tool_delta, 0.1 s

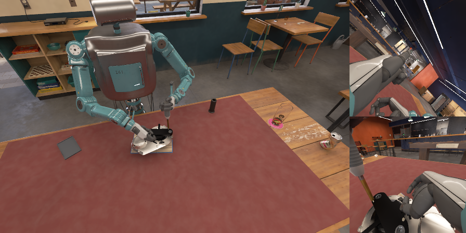R -115 742 581, 62 71 32, 48 -2 -88, 4, tips 18 33 106, 18 61 108, 7 43 74. L -95 553 621, -88 -17 -45, -48 17 86, 0, tips 66 -95 80, 21 -36 71, 5 -38 72. Base. Camera 850, 0 71 70, 100 -1 0

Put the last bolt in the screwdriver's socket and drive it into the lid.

R500500500t500500500i500500500m500500500 L499501500500499500500t498499500i500498493m500497494 B500500500
